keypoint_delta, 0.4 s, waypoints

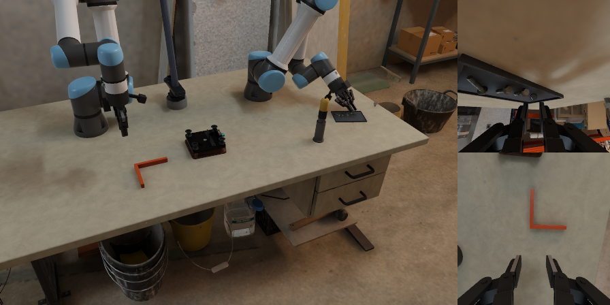R -371 754 1193, 0 100 0, 40 0 -91, 40. L 595 916 1648, 56 65 -52, 68 0 74, 18. Camera 1715, 1 59 81, 100 -1 0

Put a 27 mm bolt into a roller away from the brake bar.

R500500500 L502515500501499501501500501
